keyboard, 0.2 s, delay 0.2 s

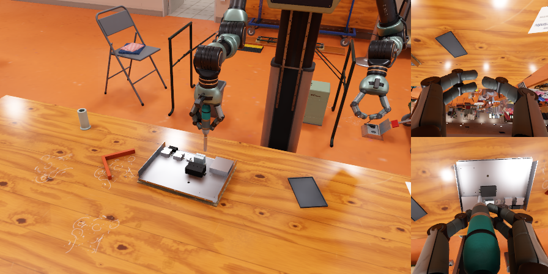R 14 597 932, -1 100 -1, -93 -1 37, 18, tips 0 -18 145, 12 20 146, -12 14 145. L 555 576 949, -18 82 -54, 95 -1 -32, 7, tips 0 12 129, 12 -11 131, -12 -11 131. Base. Camera 827, 1 57 82, 100 -2 0

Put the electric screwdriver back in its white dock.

R> d1 x15 L> d1 B 0 -22 0.0
